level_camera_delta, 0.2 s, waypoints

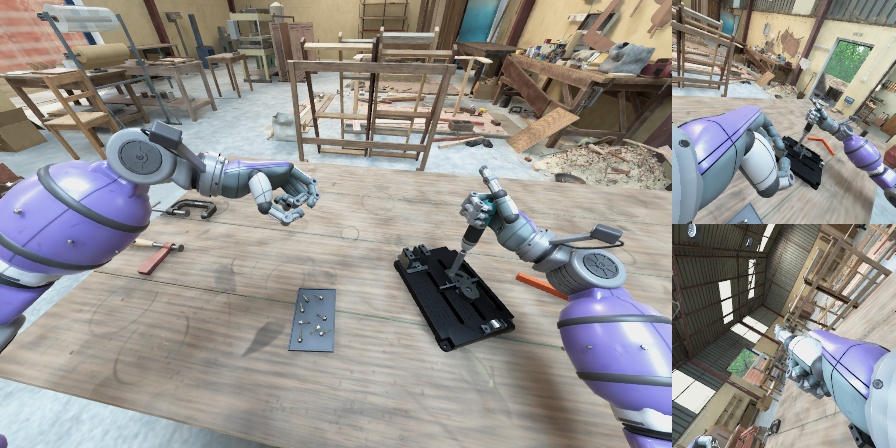R 233 260 355, -97 -14 18, 19 -3 98, 0, tips 65 95 80, 22 34 63, 5 32 61, -12 31 58. L -42 228 277, 70 57 -42, -54 4 -84, 5, tips 17 -32 106, 18 -62 107, 6 -43 74, -10 -40 66. Base. Head 10 42. Camera 514, 0 67 74, 100 0 0

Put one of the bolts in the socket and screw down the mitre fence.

R500501501500500499500t499500500i500503497m501504496r500503497 L500500500500500500501t500500500i500500500m500500500r500500500 B500500500
